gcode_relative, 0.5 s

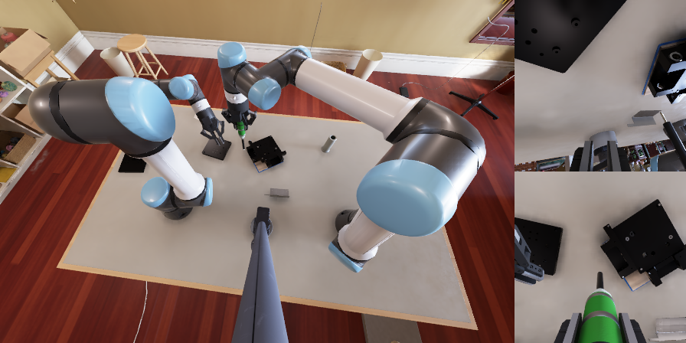R 358 131 281, 1 0 -100, 0 -100 0, 31. L 371 253 141, -55 -49 -67, 47 -85 24, 12. Camera -100 7 842, 42 5 -91, 12 -99 0

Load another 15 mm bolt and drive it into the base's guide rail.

T1 G91 G1 X62.9 Y-62.9 Z-28.7 A0.0 B0.0 C0.0 S0.0
T2 G91 G1 X15.2 Y25.5 Z31.8 A14.8 B-19.9 C-15.3 S12.0
